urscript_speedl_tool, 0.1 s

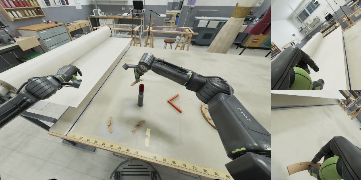R 12 401 500, -2 100 2, -22 -3 97, 0, tips 15 36 124, 16 55 125, 7 44 67, -10 42 59, -21 41 53. L -326 326 429, -3 82 57, 4 57 -82, 10, tips 15 -29 124, 15 -64 125, 7 -44 74, -10 -40 66, -22 -39 59. Base. Head 0 45. Camera 1363, 0 71 70, 100 0 0

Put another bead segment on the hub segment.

speedl(in_tool([-0.167, -0.049, -0.100, -0.02, 0.00, 0.05]), a=5) # right
rq_move(255) # right
set_thumb([0.000, 0.000, 0.000]) # right
set_index([0.000, 0.000, 0.000]) # right
set_middle([0.000, 0.000, 0.000]) # right
set_ring([0.000, 0.000, 0.000]) # right
set_little([0.000, 0.000, 0.000]) # right
speedl(in_tool([0.000, 0.000, 0.000, 0.00, 0.00, 0.00]), a=5) # left
rq_move(227) # left
set_thumb([0.000, 0.000, 0.000]) # left
set_index([0.000, 0.000, 0.000]) # left
set_middle([0.000, 0.000, 0.000]) # left
set_ring([0.000, 0.000, 0.000]) # left
set_little([0.000, 0.000, 0.000]) # left
set_base([0.000, 0.000, 0.00])
set_head([0.00, 0.00])
